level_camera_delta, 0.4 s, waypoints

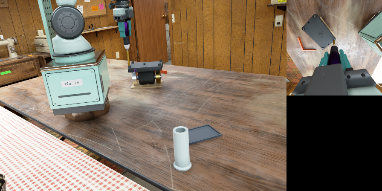R -100 122 1219, -3 100 5, -58 3 -81, 35. Camera 408, -4 35 94, 99 10 0

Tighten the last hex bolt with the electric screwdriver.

R496502509495500498465
